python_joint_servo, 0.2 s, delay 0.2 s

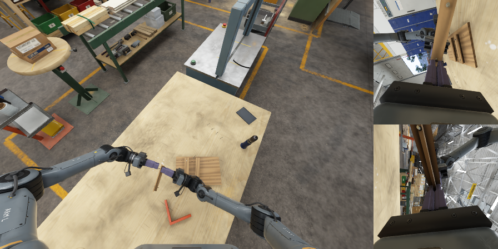R joints 8 15 -76 68 17 47 88, 302 136 166, 37 89 27, -46 -8 89, 5. L joints 51 54 -103 83 -25 59 81, 322 174 180, -27 -94 -23, 46 8 -88, 6. Torso joints 577. Base. Head 0 64. Camera 222 0 929, 44 0 -90, 0 -100 0
right.servo_j([0.135, 0.257, -1.322, 1.191, 0.292, 0.819, 1.528])
right.gripper.move(0.005)
left.servo_j([0.882, 0.943, -1.804, 1.446, -0.443, 1.035, 1.411])
left.gripper.move(0.006)
torso.move(0.577)
base.move(0.000, 0.000, 0.000)
head.move(0.002, 1.118)

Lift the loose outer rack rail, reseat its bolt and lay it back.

right.servo_j([0.133, 0.257, -1.322, 1.191, 0.292, 0.819, 1.528])
right.gripper.move(0.000)
left.servo_j([0.873, 0.942, -1.795, 1.450, -0.435, 1.027, 1.417])
left.gripper.move(0.004)
head.move(0.004, 1.118)
